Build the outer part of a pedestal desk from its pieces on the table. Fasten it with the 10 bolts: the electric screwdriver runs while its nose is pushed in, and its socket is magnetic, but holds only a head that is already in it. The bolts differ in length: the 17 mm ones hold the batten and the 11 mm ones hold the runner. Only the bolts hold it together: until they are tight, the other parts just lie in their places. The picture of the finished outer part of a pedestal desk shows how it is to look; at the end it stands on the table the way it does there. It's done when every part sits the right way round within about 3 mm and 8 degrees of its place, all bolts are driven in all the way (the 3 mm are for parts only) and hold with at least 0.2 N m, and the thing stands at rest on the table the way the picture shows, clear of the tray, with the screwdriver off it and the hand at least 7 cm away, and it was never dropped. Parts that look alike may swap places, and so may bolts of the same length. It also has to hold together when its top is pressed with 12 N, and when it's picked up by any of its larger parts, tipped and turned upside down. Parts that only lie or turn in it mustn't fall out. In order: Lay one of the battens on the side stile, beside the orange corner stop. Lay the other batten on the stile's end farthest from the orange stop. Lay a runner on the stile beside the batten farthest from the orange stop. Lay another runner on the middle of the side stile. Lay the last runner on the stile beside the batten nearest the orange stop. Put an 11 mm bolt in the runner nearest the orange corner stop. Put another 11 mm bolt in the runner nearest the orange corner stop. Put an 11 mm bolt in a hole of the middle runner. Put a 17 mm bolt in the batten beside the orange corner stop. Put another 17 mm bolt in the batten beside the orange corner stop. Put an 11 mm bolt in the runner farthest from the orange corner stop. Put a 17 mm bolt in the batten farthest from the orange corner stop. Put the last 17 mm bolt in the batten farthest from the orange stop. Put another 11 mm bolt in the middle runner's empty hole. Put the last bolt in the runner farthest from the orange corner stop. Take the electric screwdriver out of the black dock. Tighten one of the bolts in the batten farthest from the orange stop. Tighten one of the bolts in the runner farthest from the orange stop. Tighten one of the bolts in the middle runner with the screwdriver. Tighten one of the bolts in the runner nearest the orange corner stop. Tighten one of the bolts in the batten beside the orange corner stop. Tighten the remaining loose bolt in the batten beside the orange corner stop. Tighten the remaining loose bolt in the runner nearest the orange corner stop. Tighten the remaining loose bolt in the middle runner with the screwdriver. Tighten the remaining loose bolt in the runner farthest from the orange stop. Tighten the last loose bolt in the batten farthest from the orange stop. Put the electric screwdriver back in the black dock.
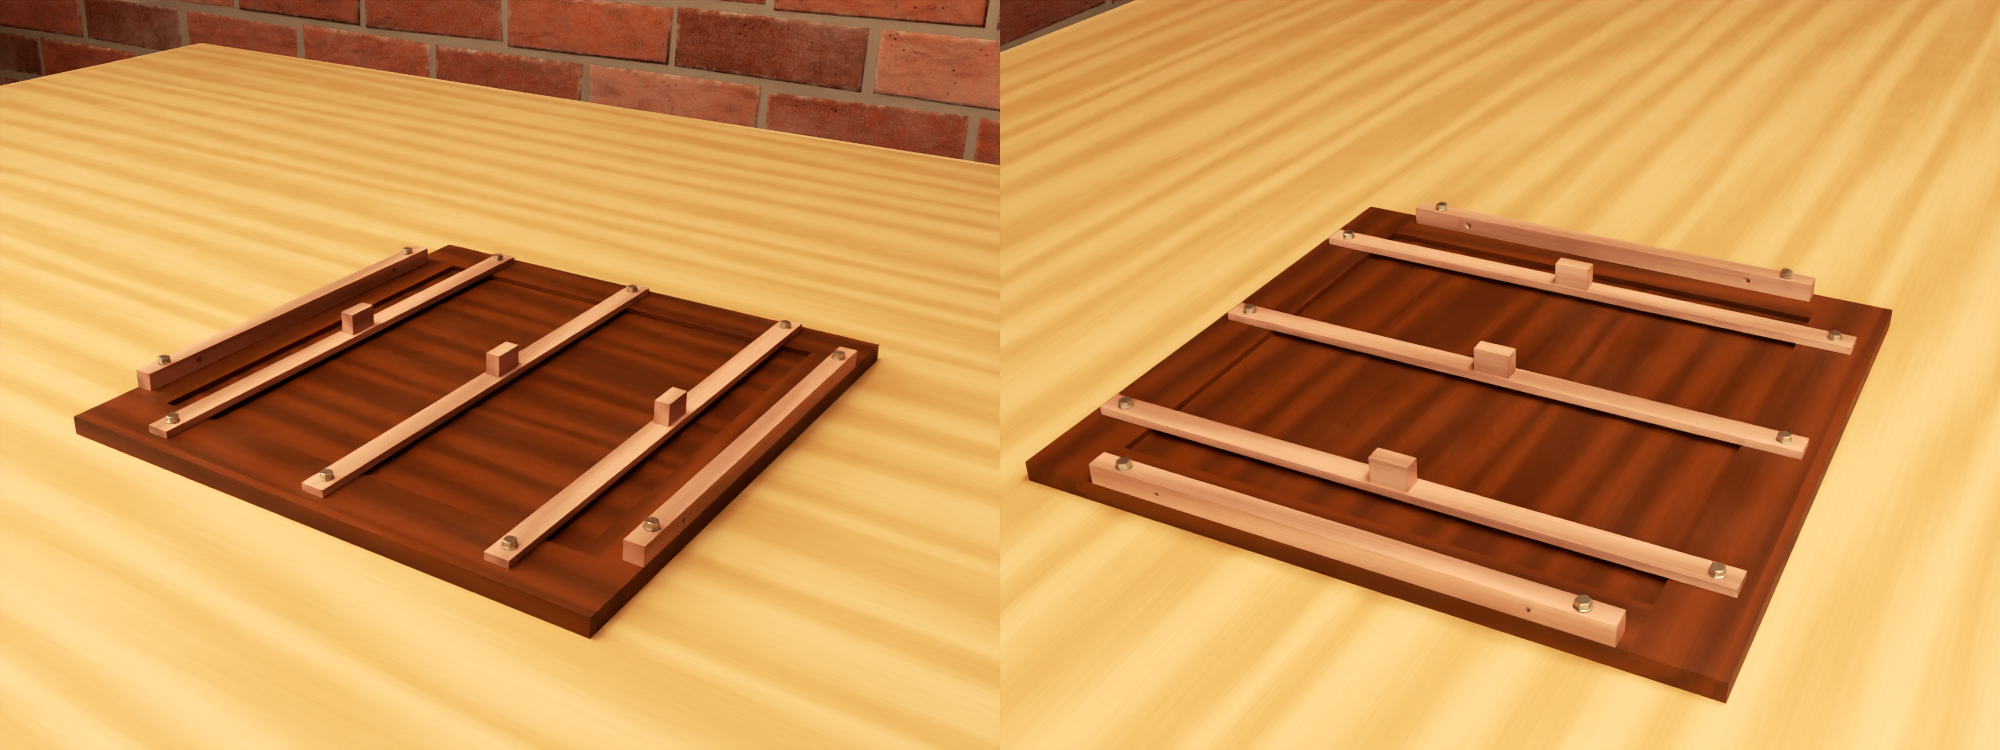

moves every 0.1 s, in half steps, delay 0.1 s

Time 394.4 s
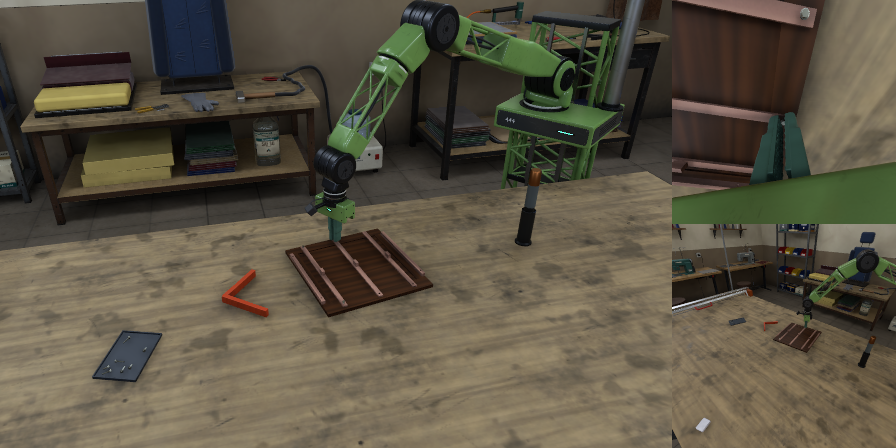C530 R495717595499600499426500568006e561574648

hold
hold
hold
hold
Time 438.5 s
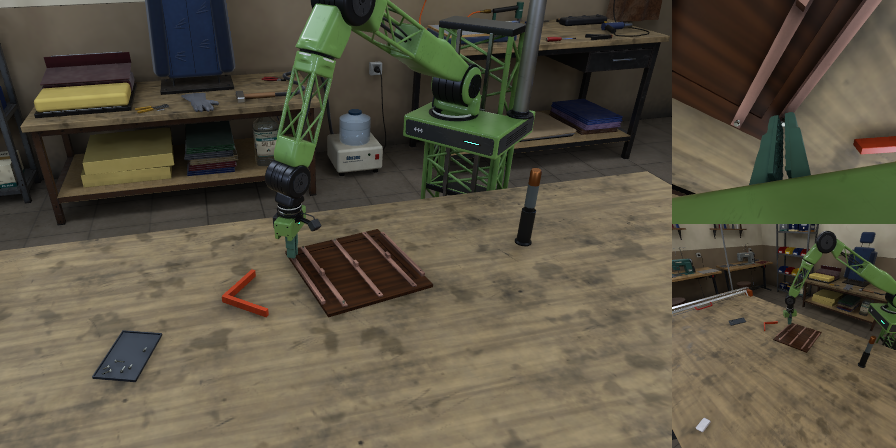C530 R465716573501600500462500408006e501550614

R503504500500576497500
R503504500502576499500
R503502500500576500500
R503502500500576500500
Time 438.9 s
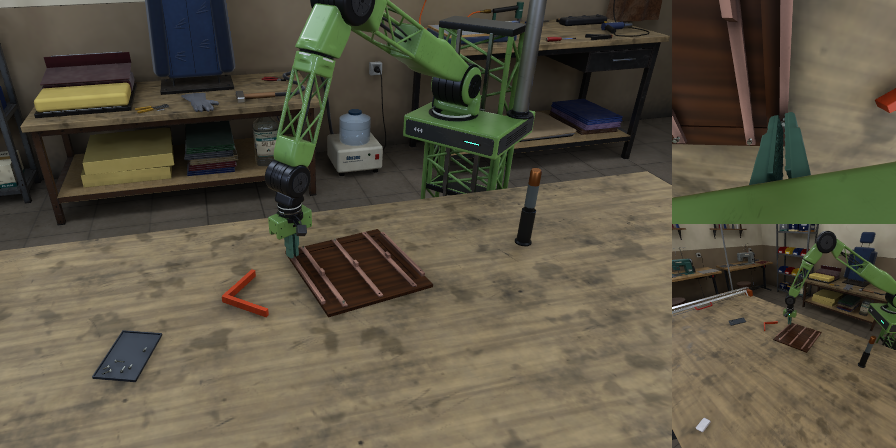C530 R465716573501600499419500442006e501550614

R503500500499576498500
R503498500499576498500
R502498499499576498500
R502496499500574500500
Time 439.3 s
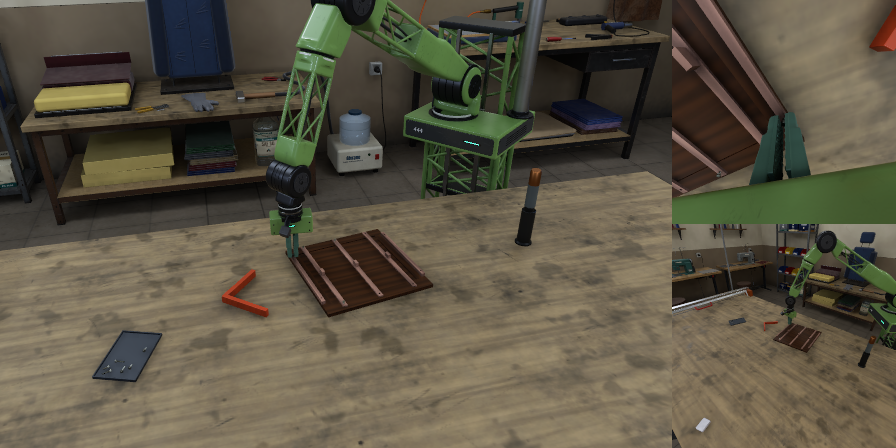C530 R466716573500600499400500493006e501550614

R500496500500570500500
R500498500500560500500
R500500500500542500500
R500498500500526500500
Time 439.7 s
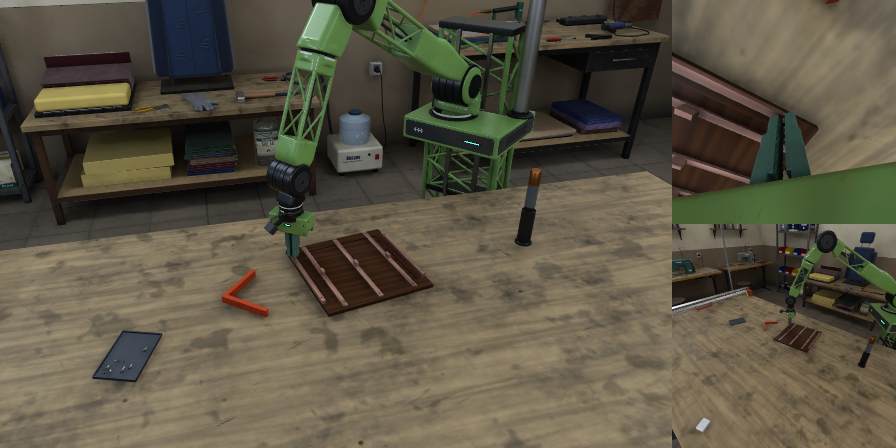C530 R466715573499600499410500543006e502550614

hold
hold
R499500498500500500500
hold
